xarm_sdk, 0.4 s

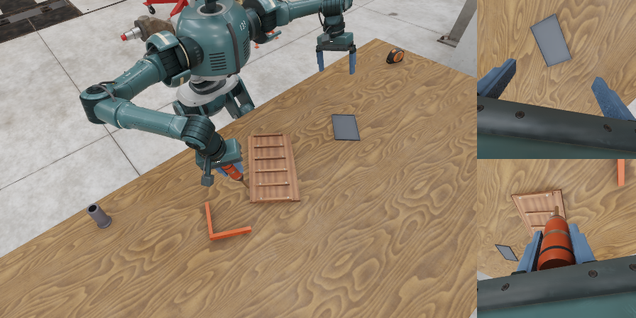R 490 -285 211, 1 35 -94, -57 -77 -29, 36. L 396 261 244, 29 0 -96, -95 -15 -29, 110. Base. Camera 920 -545 851, -54 36 -76, 62 78 -7
right.set_servo_cartesian([490.2, -284.7, 211.1, -162.8, 10.9, -33.2])
right.set_gripper_position(281)
left.set_servo_cartesian([395.7, 261.4, 243.7, -163.4, -2.2, -81.8])
left.set_gripper_position(848)
base.move(0.0, 0.0, 0.0)

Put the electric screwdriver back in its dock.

right.set_servo_cartesian([410.8, -318.6, 246.2, -172.2, 5.1, -34.6])
right.set_gripper_position(0)
left.set_servo_cartesian([395.3, 261.6, 243.7, -163.3, -2.2, -81.8])
base.move(0.1, 0.0, 0.0)
